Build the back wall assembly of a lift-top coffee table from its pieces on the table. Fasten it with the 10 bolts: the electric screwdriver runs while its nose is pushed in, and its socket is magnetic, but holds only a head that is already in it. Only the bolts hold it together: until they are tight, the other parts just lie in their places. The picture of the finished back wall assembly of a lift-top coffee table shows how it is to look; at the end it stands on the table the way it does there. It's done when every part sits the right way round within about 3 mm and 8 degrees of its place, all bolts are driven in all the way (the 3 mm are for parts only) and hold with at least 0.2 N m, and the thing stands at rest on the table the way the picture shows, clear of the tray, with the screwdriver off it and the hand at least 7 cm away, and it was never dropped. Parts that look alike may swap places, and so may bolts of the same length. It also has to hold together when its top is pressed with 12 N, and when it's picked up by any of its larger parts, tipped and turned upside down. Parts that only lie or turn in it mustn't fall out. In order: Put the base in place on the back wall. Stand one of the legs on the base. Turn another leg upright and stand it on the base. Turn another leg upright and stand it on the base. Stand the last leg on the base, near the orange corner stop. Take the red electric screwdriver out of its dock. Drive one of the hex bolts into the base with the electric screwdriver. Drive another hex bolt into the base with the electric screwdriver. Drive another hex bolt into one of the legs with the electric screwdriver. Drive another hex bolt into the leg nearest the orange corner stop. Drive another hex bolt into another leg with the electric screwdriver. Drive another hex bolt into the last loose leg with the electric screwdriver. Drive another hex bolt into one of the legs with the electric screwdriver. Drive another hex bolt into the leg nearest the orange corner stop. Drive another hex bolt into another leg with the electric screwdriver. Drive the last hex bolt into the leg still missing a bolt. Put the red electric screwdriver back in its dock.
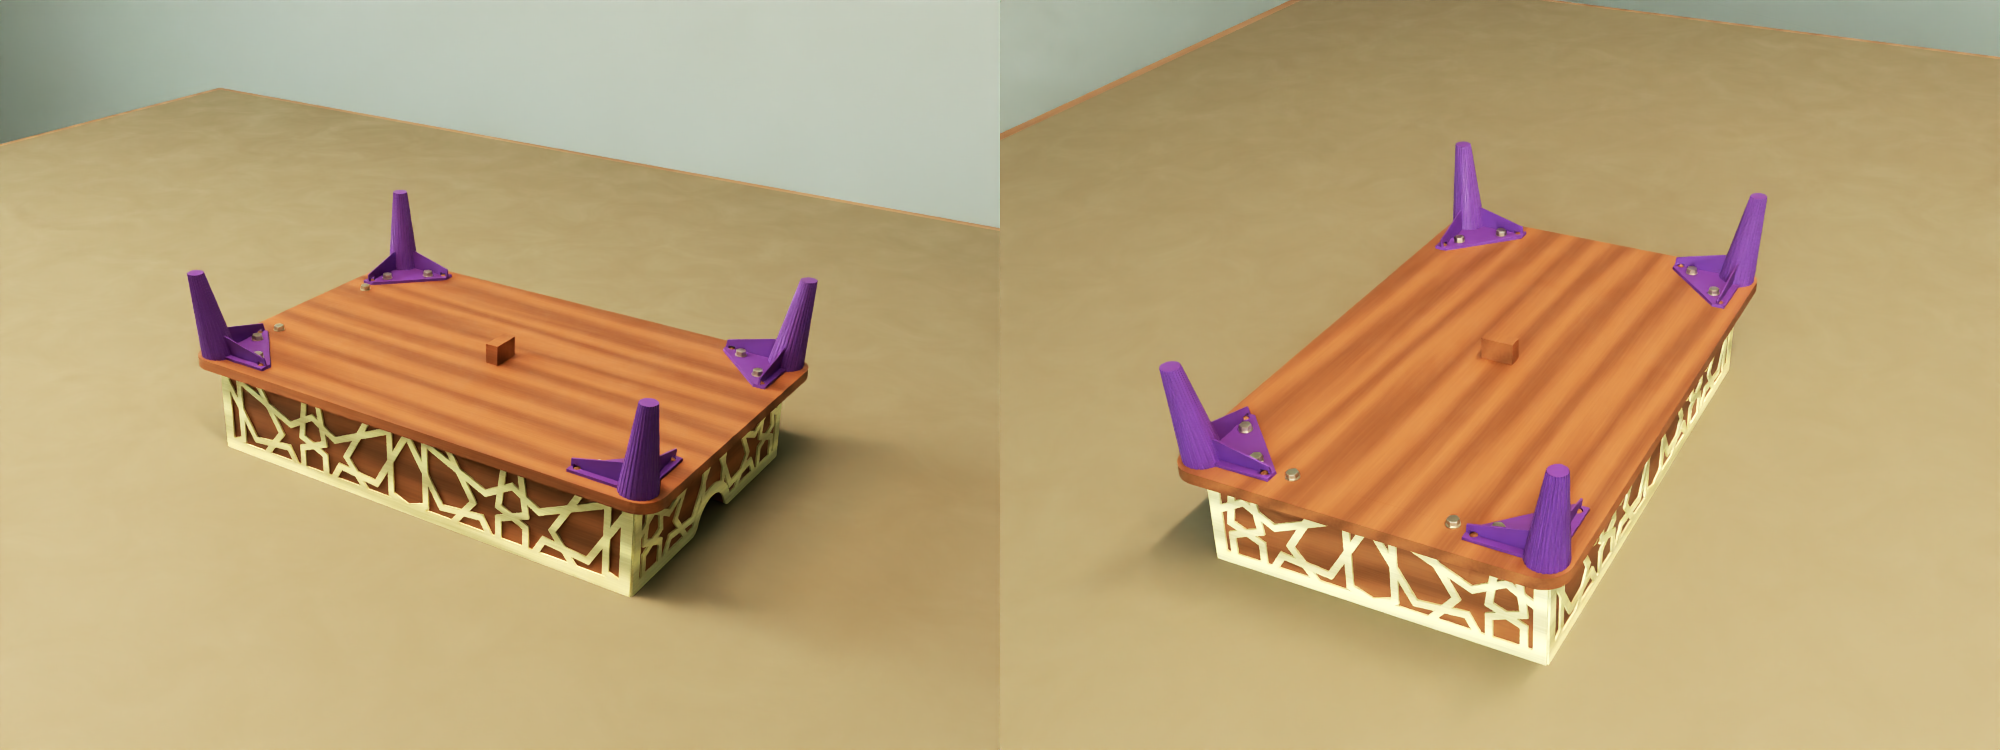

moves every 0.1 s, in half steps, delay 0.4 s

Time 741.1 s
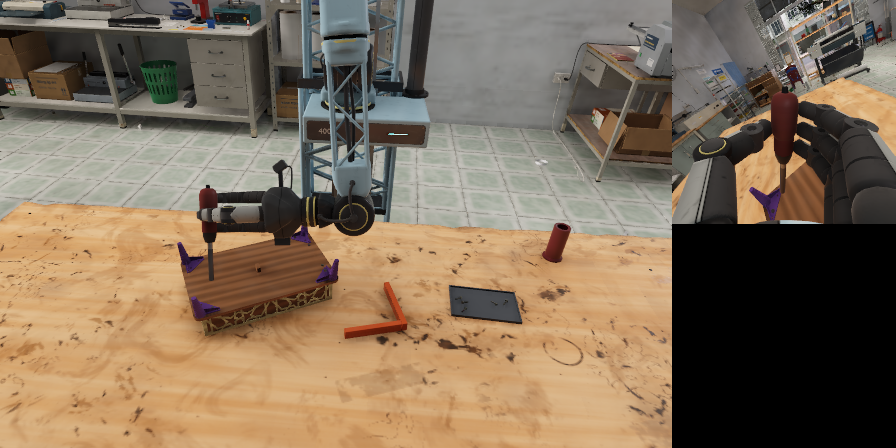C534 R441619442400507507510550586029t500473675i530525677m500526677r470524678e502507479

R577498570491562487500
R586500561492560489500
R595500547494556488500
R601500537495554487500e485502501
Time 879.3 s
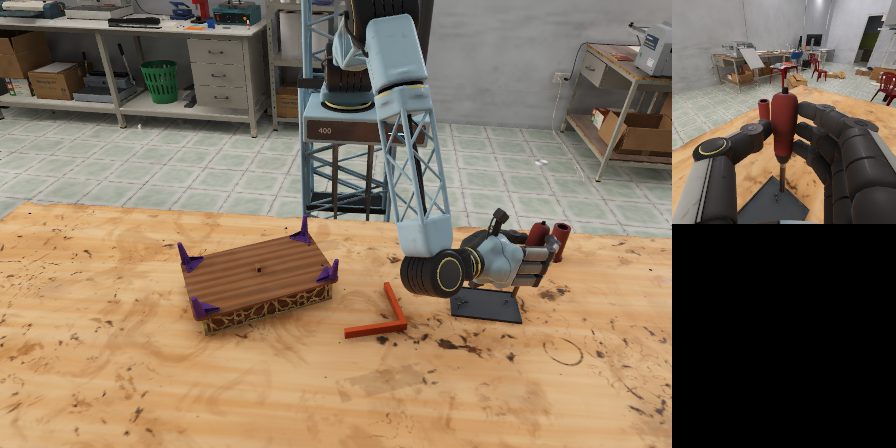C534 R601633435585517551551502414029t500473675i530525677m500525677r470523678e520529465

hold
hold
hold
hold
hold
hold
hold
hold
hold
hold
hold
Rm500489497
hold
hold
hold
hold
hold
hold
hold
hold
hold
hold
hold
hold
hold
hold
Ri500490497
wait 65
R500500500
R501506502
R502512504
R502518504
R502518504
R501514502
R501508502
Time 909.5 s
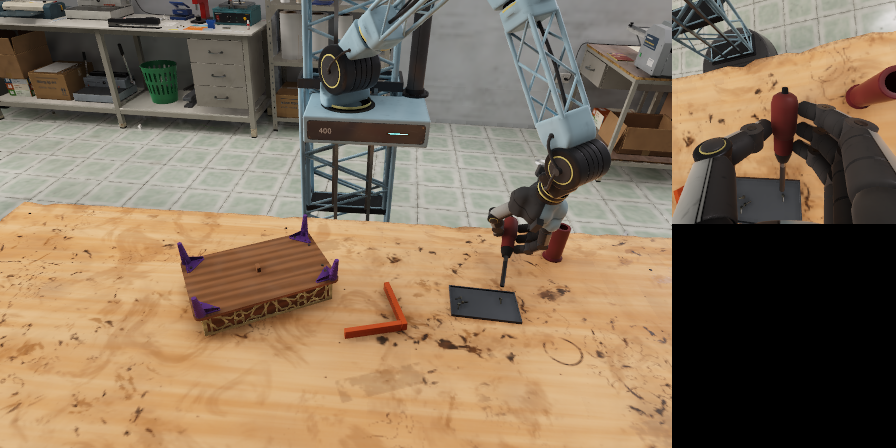C534 R606651471488590543595523478029t500473675i530525677m500526677r470524678e567502501

hold
hold
hold
hold
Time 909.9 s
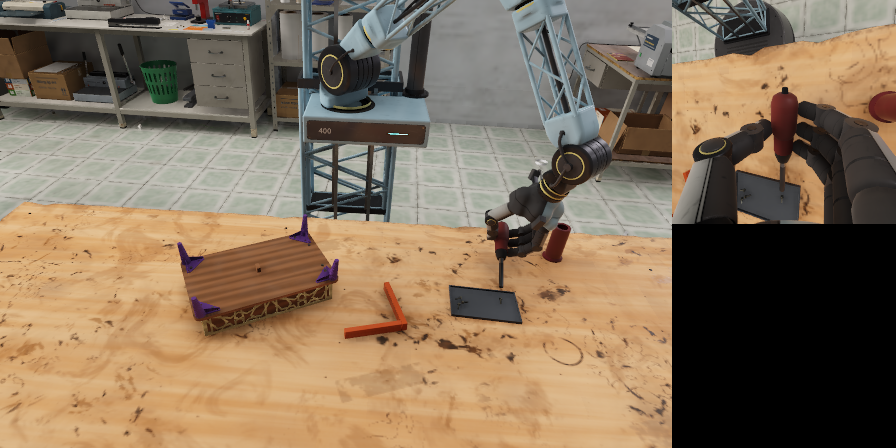C534 R605656474476591533594530485029t500473675i530525677m500526677r470524678e575502507

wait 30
Rr500490496
hold
hold
hold
Ri500491498r500490497
hold
hold
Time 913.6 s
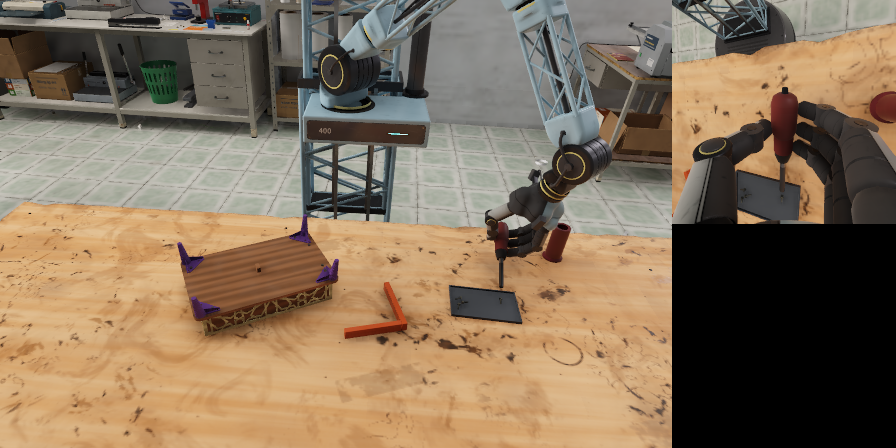C534 R605656474476591533594530485029t500473675i530525677m500526677r470524677e576502507

Ri500490497
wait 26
R498500496
R498500492
R496502484
R494504480
R494506480
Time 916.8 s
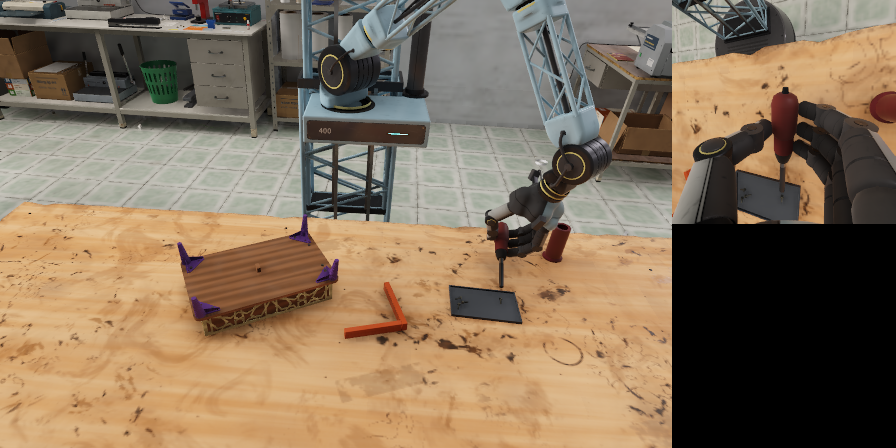C534 R605656474476591533594531485029t500473675i530525678m500526677r470524677e576502507

R495508482i500489497
R495506487
R497504490
R498502492
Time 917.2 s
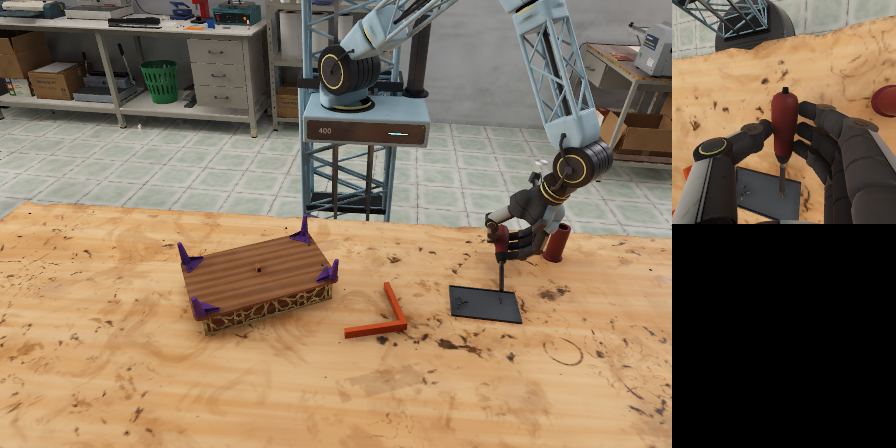C534 R604657472476591533594531485029t500473675i530525678m500526677r470524677e575504506

R498500492
R498502492
R498500492
R498502492
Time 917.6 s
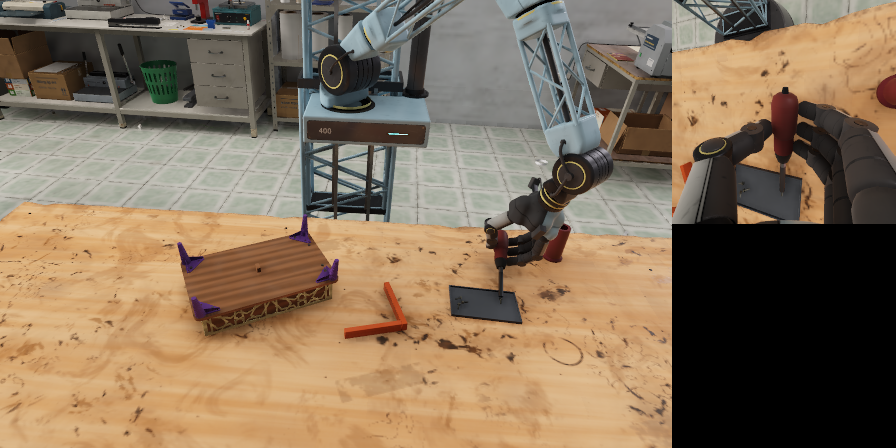C534 R603658469476591533594531485029t500473675i530525678m500526677r470524677e575506504

R496500488
R494500480
R495498473
R494498471
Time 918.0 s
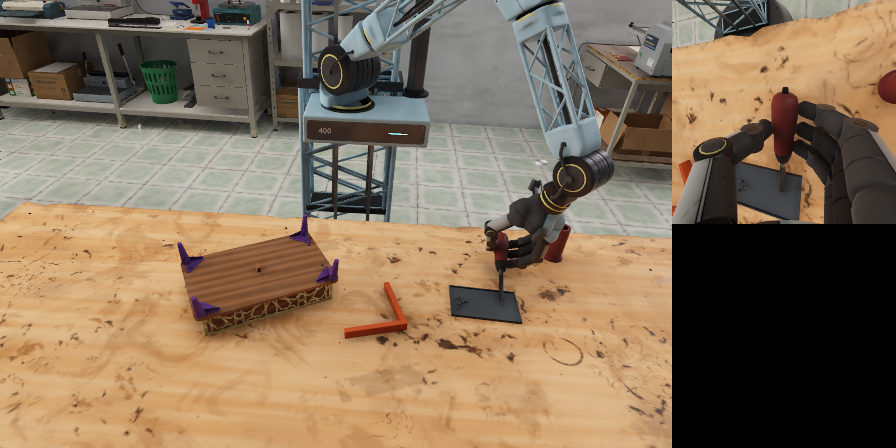C534 R603659467476591533594531485029t500473675i530525678m500526677r470524677e575506503

R494498471
R493498474
R494498480
R496498488
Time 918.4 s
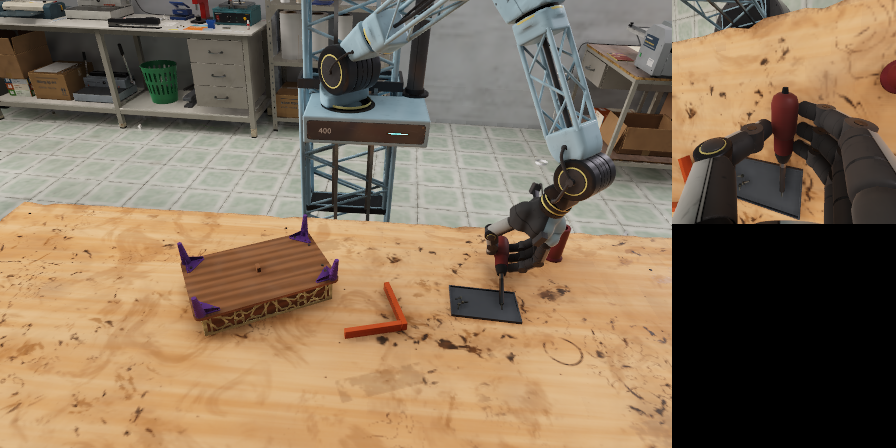C534 R602659463476591533594530485029t500473675i530525678m500526677r470524677e575508501

R499498494
hold
hold
hold
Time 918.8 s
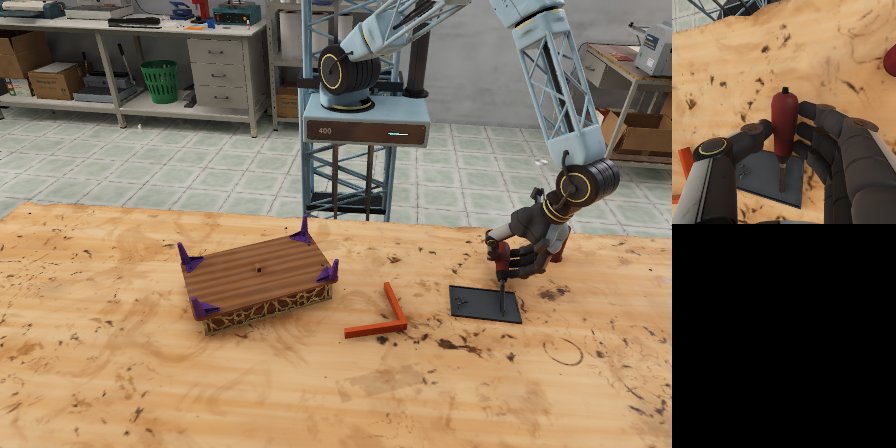C534 R601659458476591533594531485029t500473675i530525678m500526677r470524677e574510499

hold
hold
hold
hold
hold
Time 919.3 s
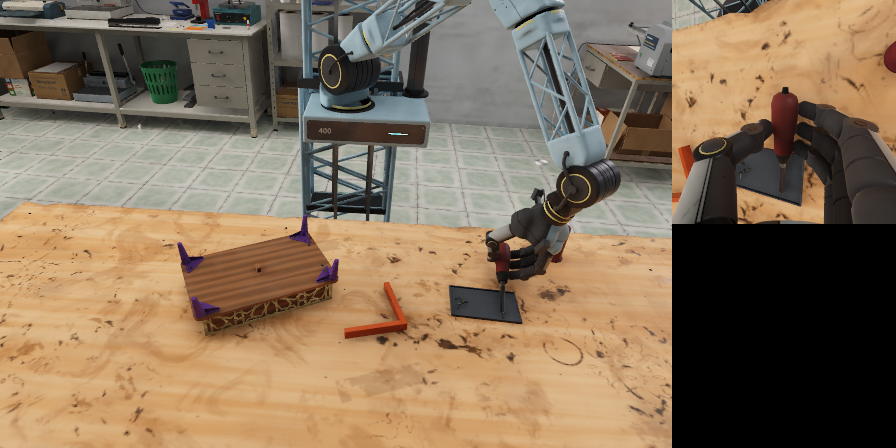C534 R601659457476591533594531485029t500473675i530525677m500526677r470524677e574510498

hold
hold
hold
Rr500490497
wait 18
Ri500489496
hold
hold
hold
hold
hold
hold
hold
hold
hold
hold
hold
hold
hold
hold
hold
hold
R499498498
R498498496
R496498493
R498498492
R498498492
hold
R498500496
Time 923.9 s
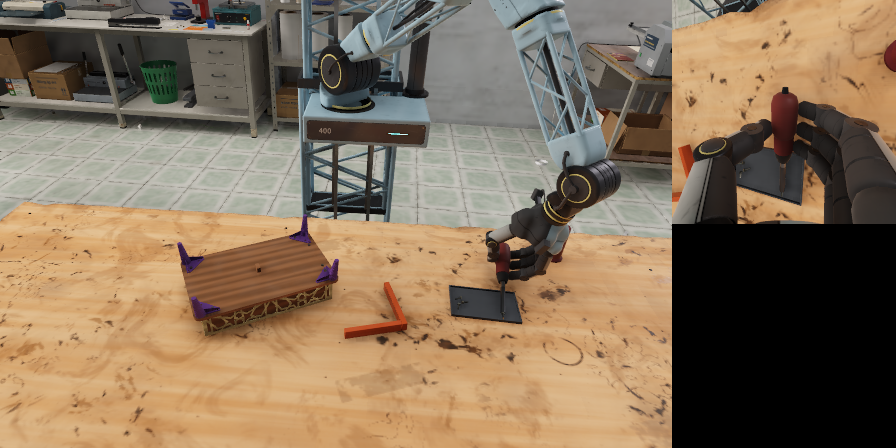C534 R601659457476591533594530485029t500473675i530525677m500526677r470524677e574510498

hold
hold
R498498496
hold
R499494498
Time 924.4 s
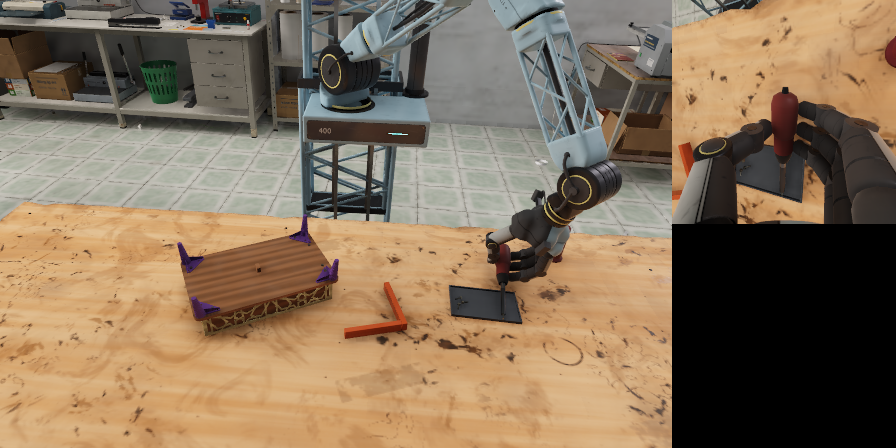C534 R600659456476591533594531485029t500473675i530525677m500526677r470524677e574510497

R501490502
R502482504
R501472506i500489497
R501468506
R500474504
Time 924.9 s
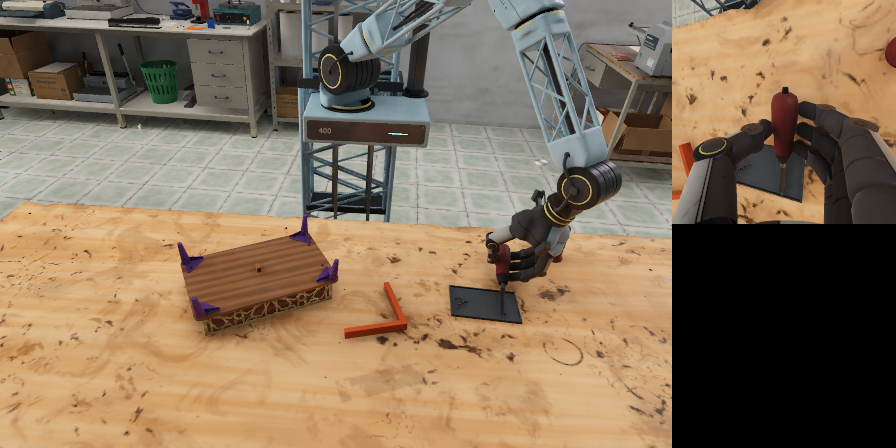C534 R600659456476591533594531485029t500473675i530525677m500526677r470524677e574510498

R501484502
hold
hold
hold
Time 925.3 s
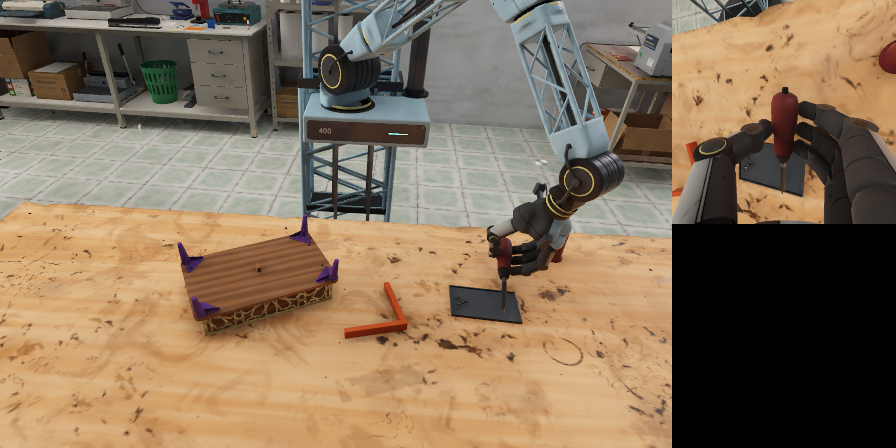C534 R601654457476591533594530485029t500473675i530525677m500526677r470524678e572507499

hold
hold
hold
hold
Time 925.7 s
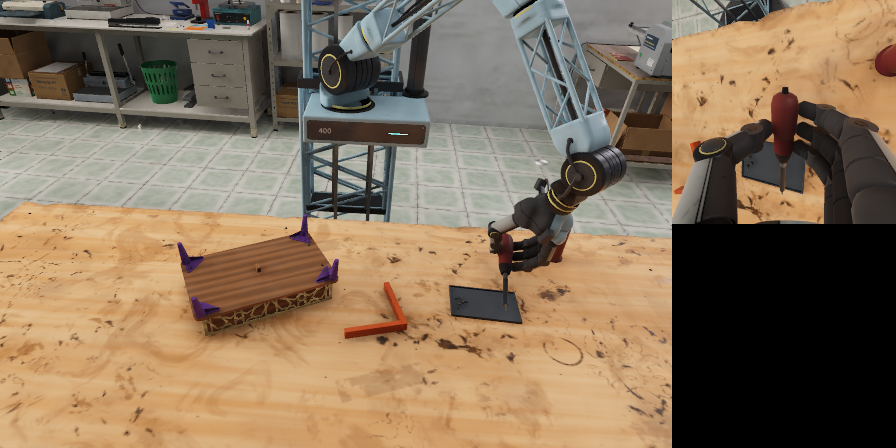C534 R601653457476591533594530485029t500473675i530525677m500526677r470524678e572506500

hold
hold
hold
hold
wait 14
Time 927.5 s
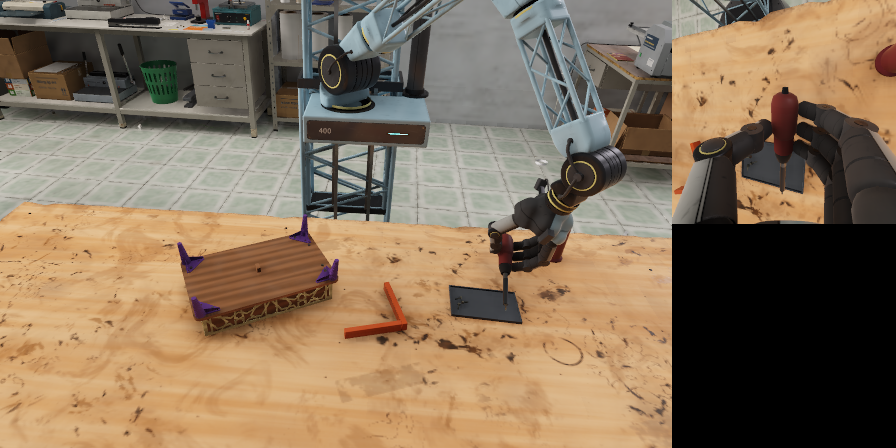C534 R601653457476591533594531485029t500473675i530525677m500526677r470524678e572506500

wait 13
Rm500489497
hold
hold
hold
hold
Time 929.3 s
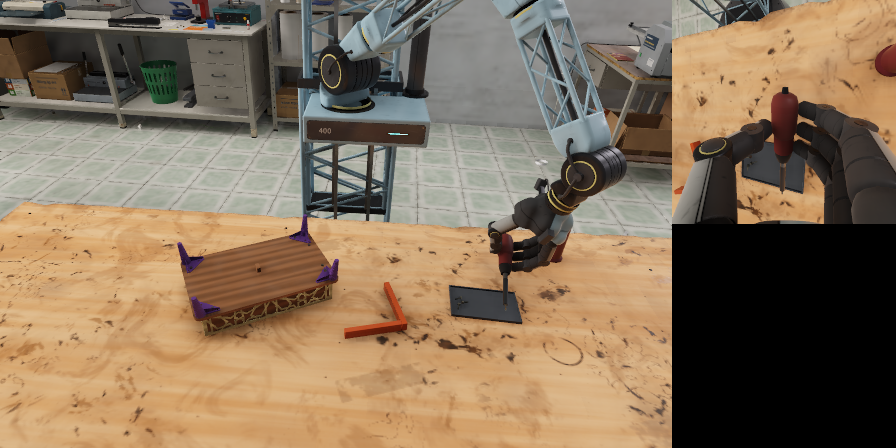C534 R601653457476591533594531485029t500473675i530525677m500526677r470524678e572506500

hold
hold
hold
hold
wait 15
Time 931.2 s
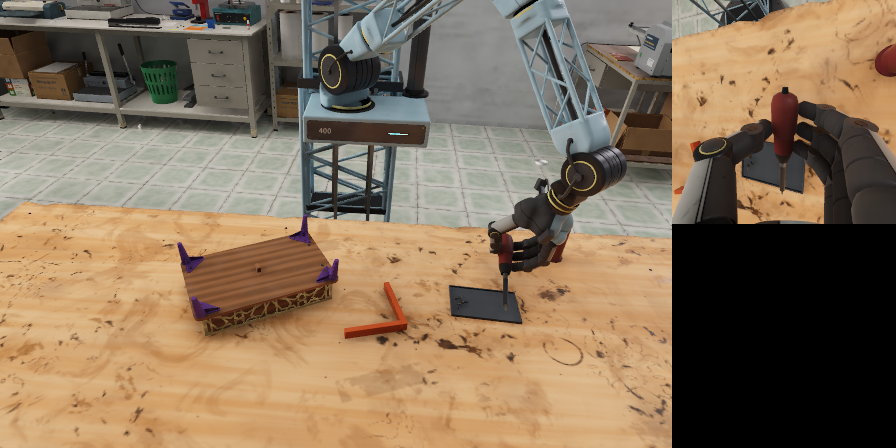C534 R601653457476591533594531485029t500473675i530525677m500526677r470524678e572506500

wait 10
R498496501
R496490502
R491480505499502498500
R477466503500512491500
R458456497500526482500e438448510
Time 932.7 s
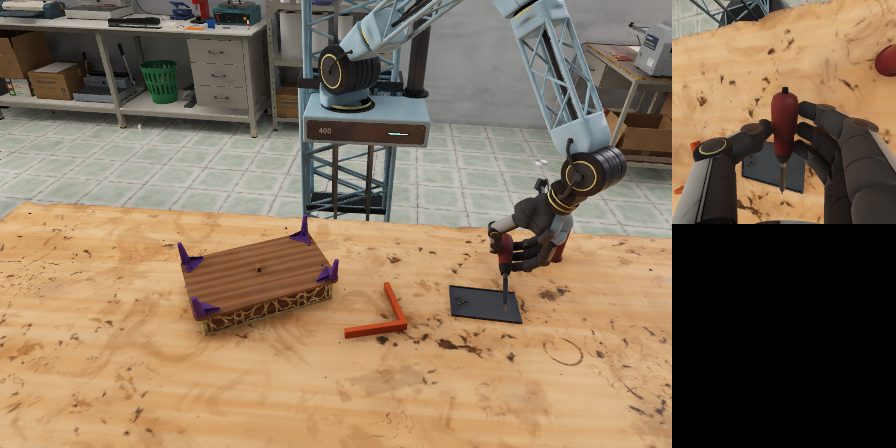C534 R601653457476591533594531485029t500473675i530525677m500526677r470524678e572506500

R434450487501536472500e426440514
R421450483501542468500e418442516
R415454477500546466500
R412458474500546466500
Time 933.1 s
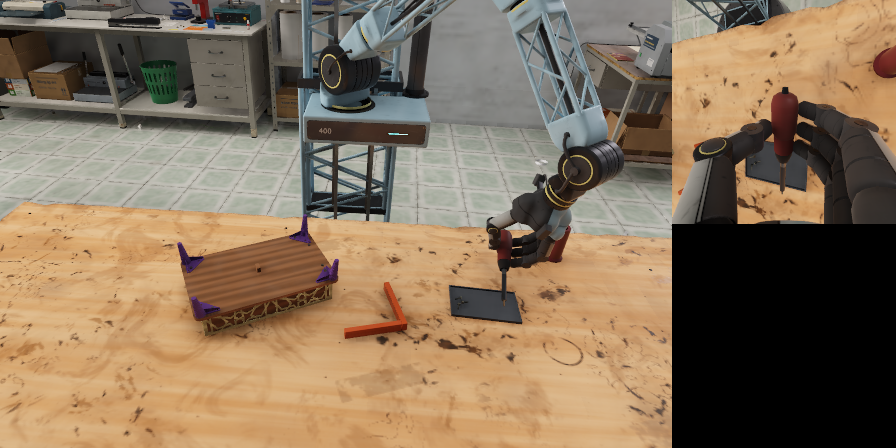C534 R599649458479592534594528482029t500473675i530525677m500526677r470524678e569503501

R409460473501542468500e392462496
R409462473502540470500
R409466473502540470500
R403466470501542468500
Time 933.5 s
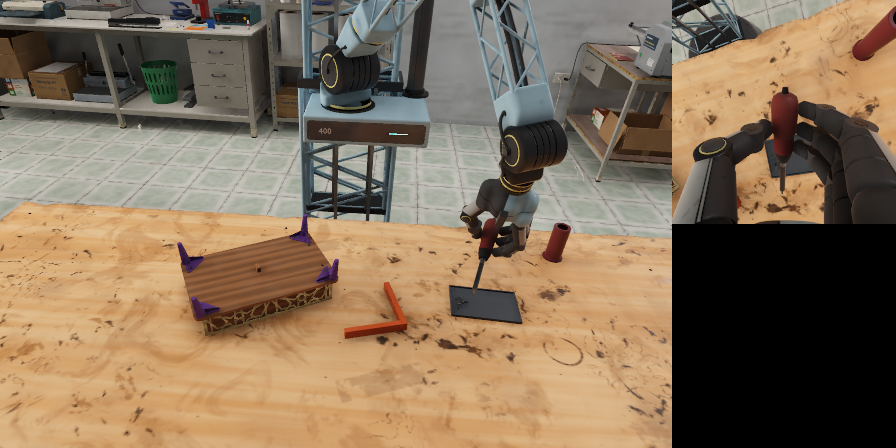C534 R586640455508593536589509456029t500473675i530525677m500526677r470524678e552491504

R398468470501542468500e405488500
R396468469501542468500
R393470468502542470500
R388470466502542470500
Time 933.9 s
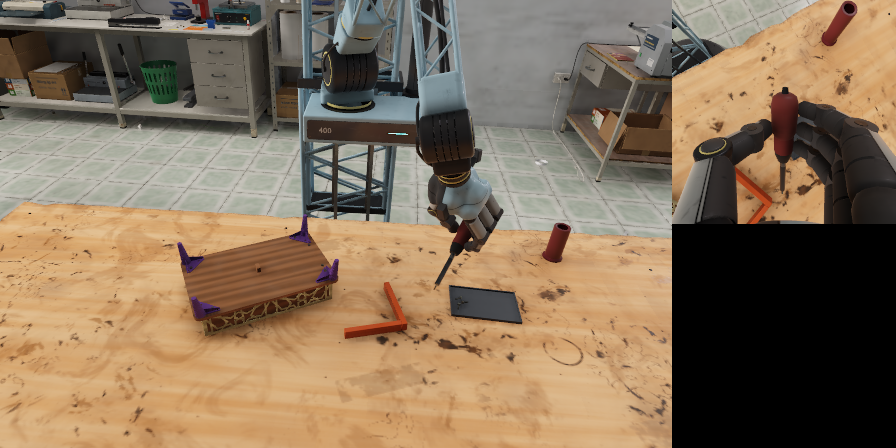C534 R568632449537588530573492433029t500473675i530525677m500526677r470524678e530484503

R387472469501540468500r500491498
R388476471501540468500
R388476471500540470500e423516495
R389478473501538472500r500490497
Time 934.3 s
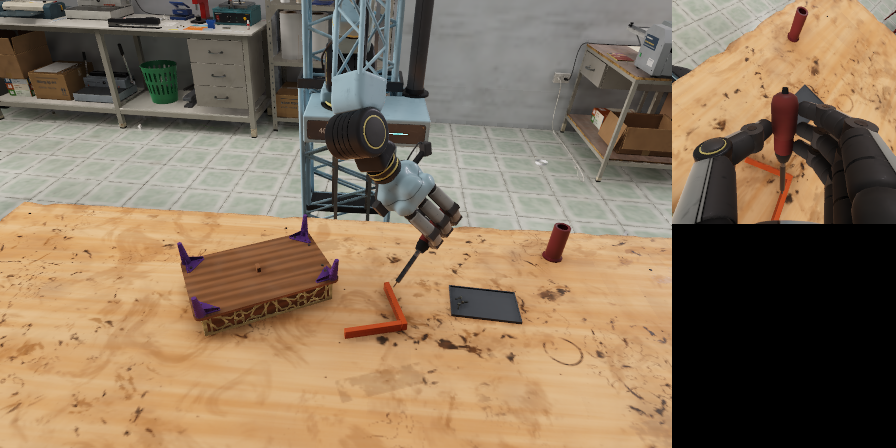C534 R548626442562577515547479414029t500473675i530525677m500526677r470524678e511482504

R391482473501538472500
R389486474500538470500
R387484478500536470500
R388486480499536473500
